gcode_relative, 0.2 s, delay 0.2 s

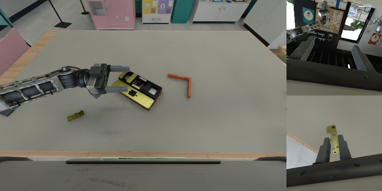R 263 -589 91, 0 27 -96, 65 -73 -21, 19. L 371 65 170, 0 -100 0, 100 0 0, 86. Base. Head 0 57. Camera 110 0 455, 55 0 -84, 0 -100 0

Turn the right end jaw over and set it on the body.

T1 G91 G1 X9.1 Y45.9 Z5.1 A5.3 B-5.3 C9.3 S9.3
